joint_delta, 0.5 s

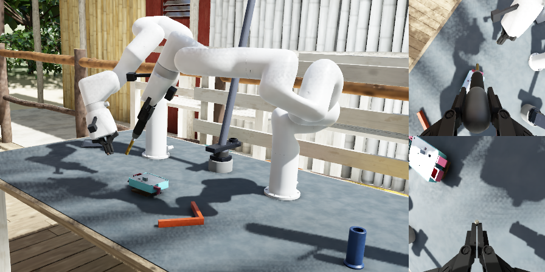R joints 126 23 -126 153 52 58 -73, 374 -253 105, -4 41 -91, 57 -74 -36, 2. L joints 124 -64 -66 128 -53 61 17, 412 9 287, 8 -48 -87, -87 -46 18, 35. Camera 1288 1016 518, -74 -64 -22, -66 75 4

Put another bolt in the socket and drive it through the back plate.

R535358556430489417231498 L511502496495494493484465
